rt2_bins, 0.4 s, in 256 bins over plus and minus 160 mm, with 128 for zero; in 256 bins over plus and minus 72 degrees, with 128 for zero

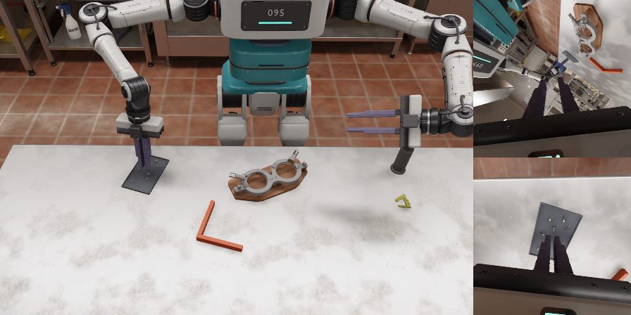R 416 -408 40, 20 -4 -98, 18 98 0, 8. L 479 183 267, -29 -92 -27, 71 -1 -70, 26. Base. Camera 1245 -138 984, -67 2 -74, 2 100 0

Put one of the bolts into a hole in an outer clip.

0 125 129 123 128 128 129 237 128 128 128 128 128 128 203 128 128 128
